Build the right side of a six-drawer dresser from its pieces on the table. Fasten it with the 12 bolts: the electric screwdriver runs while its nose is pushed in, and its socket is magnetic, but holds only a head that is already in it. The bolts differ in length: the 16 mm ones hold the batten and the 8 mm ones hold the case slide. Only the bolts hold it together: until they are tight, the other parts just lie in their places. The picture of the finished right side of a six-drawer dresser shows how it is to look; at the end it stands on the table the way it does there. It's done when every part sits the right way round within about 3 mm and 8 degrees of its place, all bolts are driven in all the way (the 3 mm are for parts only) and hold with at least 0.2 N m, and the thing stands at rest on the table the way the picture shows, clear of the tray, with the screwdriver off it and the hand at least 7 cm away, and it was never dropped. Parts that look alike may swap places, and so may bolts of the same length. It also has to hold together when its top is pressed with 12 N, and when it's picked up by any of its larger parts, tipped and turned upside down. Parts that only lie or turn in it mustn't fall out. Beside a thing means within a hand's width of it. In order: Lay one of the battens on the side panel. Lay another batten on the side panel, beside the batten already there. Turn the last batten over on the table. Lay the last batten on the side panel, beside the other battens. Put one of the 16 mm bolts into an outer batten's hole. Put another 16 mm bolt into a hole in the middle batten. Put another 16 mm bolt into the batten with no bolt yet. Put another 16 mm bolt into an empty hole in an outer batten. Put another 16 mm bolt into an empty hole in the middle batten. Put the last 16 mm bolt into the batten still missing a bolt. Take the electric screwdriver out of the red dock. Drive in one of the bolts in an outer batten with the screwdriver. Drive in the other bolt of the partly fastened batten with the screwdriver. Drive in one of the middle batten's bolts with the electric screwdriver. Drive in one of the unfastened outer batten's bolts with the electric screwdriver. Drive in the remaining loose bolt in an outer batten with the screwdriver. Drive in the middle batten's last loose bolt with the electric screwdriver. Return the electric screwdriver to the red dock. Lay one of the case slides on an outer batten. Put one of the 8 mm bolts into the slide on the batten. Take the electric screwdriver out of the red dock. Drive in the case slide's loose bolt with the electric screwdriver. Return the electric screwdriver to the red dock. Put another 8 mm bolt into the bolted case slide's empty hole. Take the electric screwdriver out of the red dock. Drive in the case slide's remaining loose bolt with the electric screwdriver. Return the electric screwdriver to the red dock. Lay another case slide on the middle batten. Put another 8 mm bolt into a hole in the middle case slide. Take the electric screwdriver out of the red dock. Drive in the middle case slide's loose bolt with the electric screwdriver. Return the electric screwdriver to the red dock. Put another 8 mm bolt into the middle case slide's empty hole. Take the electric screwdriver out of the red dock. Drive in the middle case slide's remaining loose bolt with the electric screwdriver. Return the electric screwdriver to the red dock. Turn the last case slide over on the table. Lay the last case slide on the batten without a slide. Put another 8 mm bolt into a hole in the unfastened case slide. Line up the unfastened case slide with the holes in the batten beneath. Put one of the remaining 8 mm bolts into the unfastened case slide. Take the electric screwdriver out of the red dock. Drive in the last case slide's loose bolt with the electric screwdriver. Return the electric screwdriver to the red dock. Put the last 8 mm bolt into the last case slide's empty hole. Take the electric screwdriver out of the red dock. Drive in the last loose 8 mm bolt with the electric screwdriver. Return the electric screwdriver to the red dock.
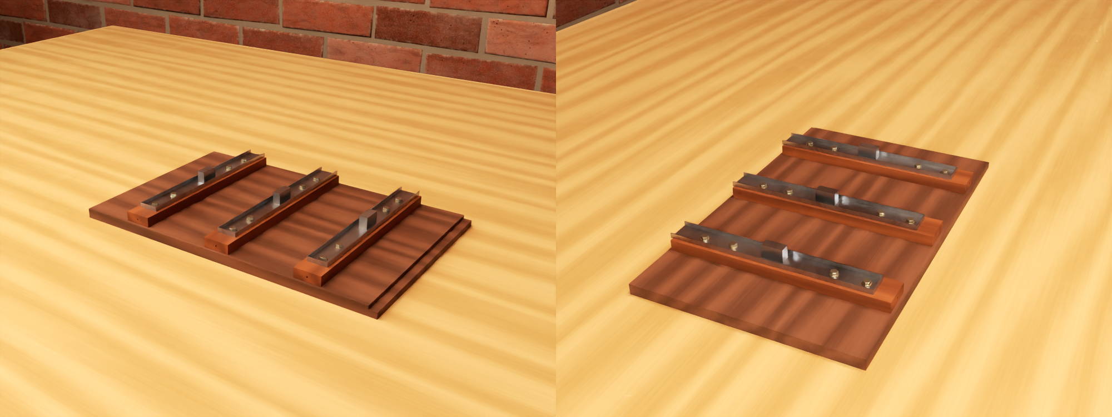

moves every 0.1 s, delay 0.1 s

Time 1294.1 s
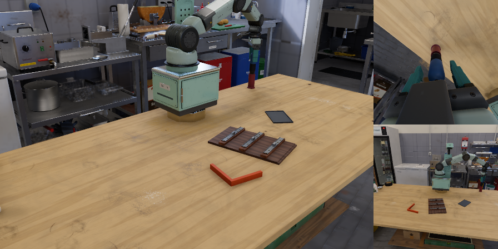C523 R604615768501600500508500400070e560527705

R499455496
R492463488
R484472481
R480484478
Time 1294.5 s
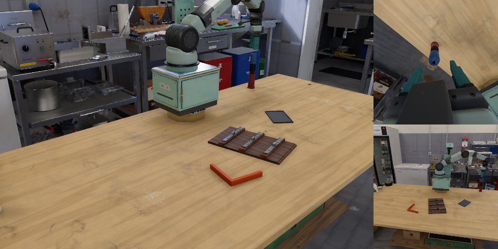C523 R602598765501600500508500400070e556515699

R481493479
R484498483
R487499487
R493500493
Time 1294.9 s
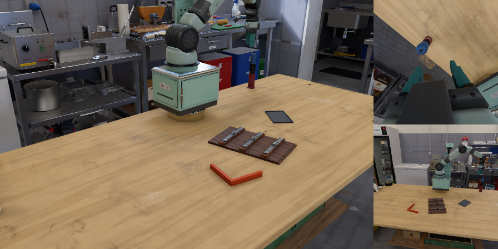C523 R594595756501600500508500400070e552506692

hold
R499500500
hold
hold
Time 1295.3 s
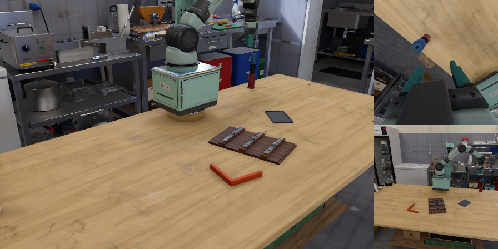C523 R593595755501600500508500400070e551505692

hold
hold
hold
hold
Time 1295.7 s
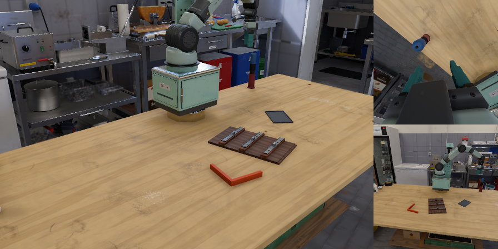C523 R593595755501600500508500400070e551505692

hold
hold
hold
hold
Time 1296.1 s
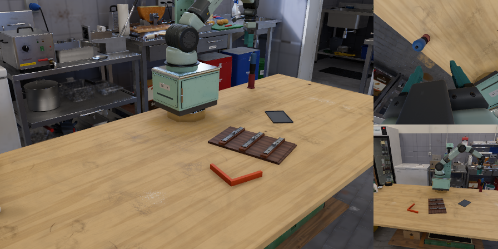C523 R593595755501600500508500400070e551505692

done
